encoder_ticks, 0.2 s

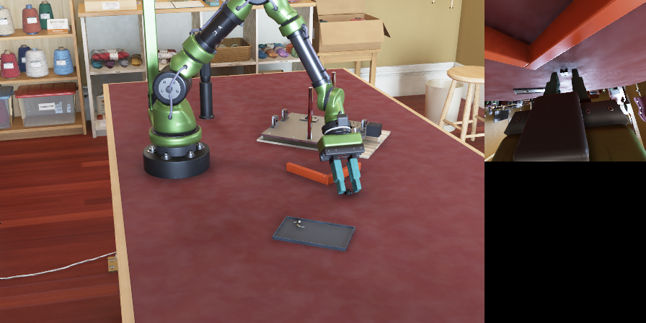R joints 18 37 -3 114 119 -44 144, 360 -272 20, 0 -64 -77, 100 0 0, 26. Camera -162 -1522 617, 20 91 -37, 98 -22 -1
2248,2474,2012,3342,3408,1553,3689,26

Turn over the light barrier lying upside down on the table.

2248,2470,2013,3344,3411,1551,3687,26
